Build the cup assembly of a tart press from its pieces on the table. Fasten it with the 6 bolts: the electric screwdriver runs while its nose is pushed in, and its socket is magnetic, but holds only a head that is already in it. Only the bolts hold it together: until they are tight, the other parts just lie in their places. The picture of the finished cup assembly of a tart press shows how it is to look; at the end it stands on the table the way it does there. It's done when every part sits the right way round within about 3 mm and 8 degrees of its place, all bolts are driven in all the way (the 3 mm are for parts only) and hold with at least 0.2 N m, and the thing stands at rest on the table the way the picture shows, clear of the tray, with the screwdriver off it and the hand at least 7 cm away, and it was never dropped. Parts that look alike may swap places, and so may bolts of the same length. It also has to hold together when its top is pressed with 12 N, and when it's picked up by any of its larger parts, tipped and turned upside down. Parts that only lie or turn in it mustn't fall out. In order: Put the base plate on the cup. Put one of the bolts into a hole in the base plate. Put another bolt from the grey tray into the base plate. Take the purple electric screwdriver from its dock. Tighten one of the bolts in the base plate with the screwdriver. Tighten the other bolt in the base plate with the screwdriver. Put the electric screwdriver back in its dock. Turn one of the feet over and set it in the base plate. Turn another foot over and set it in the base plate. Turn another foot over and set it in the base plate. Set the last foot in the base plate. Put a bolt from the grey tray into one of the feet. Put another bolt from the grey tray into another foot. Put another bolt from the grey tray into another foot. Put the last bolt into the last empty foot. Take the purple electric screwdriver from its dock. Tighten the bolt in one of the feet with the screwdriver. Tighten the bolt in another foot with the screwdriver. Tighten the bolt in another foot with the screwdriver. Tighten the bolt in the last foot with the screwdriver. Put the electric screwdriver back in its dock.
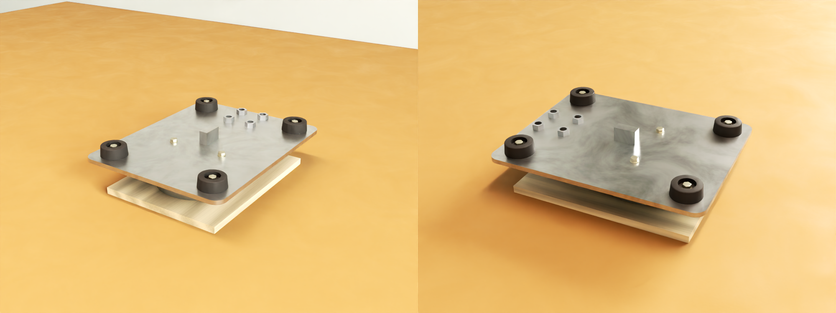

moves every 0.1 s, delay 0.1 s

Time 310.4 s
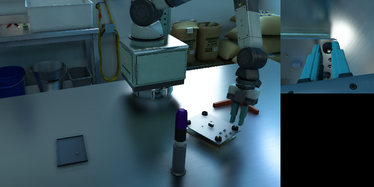C527 R583638464486597482578500438019e579515522

R466492493502516499500
R456494492502521498500
R450496491502524498500
R447498491502524498500
R445499490502525498500
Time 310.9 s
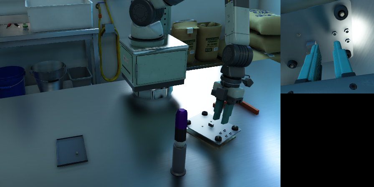C527 R563635461484598490554500416024e569510512

R445500490501525497500
R445501489501525497500
R447500489501524497500
R447500488501524497500
R449500489500524497500
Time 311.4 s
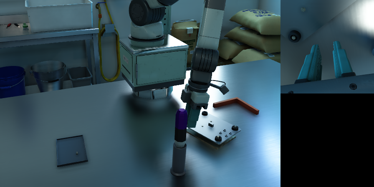C527 R535635456487599498513500401024e553508498

R448500490500524498500
R449500490500523498500
R447500489499524497500
R448500488499525497500
R448500488499524497500
